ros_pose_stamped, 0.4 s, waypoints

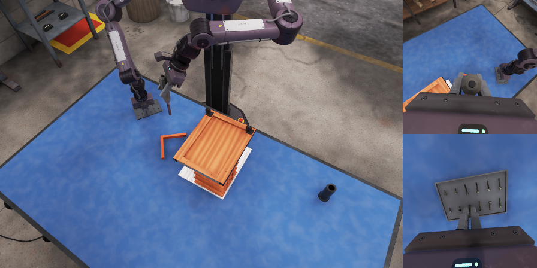R 364 -314 15, 0 0 -100, -54 84 0, 5. L 537 -99 416, 29 -50 -82, -87 -50 0, 30. Base. Camera 1208 247 1186, -54 -16 -83, -23 97 -4
right_pose: {position: {x: 0.3637, y: -0.3139, z: 0.0150}, orientation: {x: 0.280, y: -0.960, z: 0.000, w: 0.000}}
right_gripper: {position: 0.0047}
left_pose: {position: {x: 0.5369, y: -0.0992, z: 0.4156}, orientation: {x: 0.825, y: -0.477, z: 0.262, w: 0.151}}
left_gripper: {position: 0.0298}
base: {forward: 0.0000, left: 0.0000, turn_left: 0.000}

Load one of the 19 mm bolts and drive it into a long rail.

right_pose: {position: {x: 0.3631, y: -0.3140, z: 0.0205}, orientation: {x: 0.281, y: -0.960, z: -0.001, w: 0.002}}
right_gripper: {position: 0.0044}
left_pose: {position: {x: 0.5368, y: -0.0998, z: 0.4164}, orientation: {x: 0.825, y: -0.478, z: 0.263, w: 0.151}}
left_gripper: {position: 0.0001}
base: {forward: 0.0000, left: -0.0001, turn_left: 0.000}
